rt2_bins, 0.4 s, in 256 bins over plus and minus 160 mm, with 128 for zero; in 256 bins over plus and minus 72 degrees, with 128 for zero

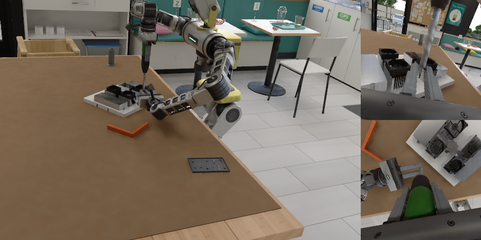R 381 90 279, 1 0 -100, 0 -100 0, 37. L 381 98 108, 0 -100 0, -100 0 0, 13. Base. Camera 946 1704 818, -39 -81 -44, -92 38 11

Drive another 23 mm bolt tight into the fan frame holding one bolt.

0 128 127 129 128 128 128 255 128 132 128 128 128 128 224 128 128 128
